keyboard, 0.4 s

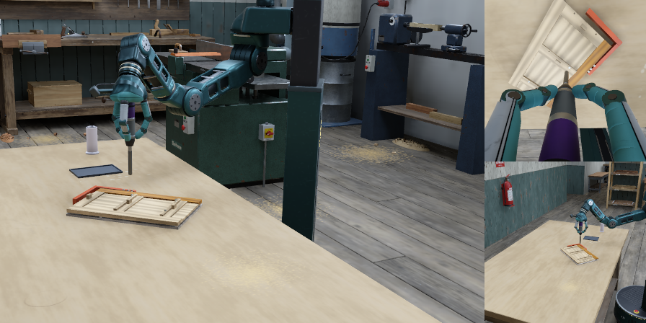R -293 390 1717, 1 100 -4, 12 4 99, 23, tips 0 -21 151, 17 10 151, -17 10 150. Base. Camera 593, 1 26 97, 100 -3 0

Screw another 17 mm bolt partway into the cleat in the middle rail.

> r4 s1 x15
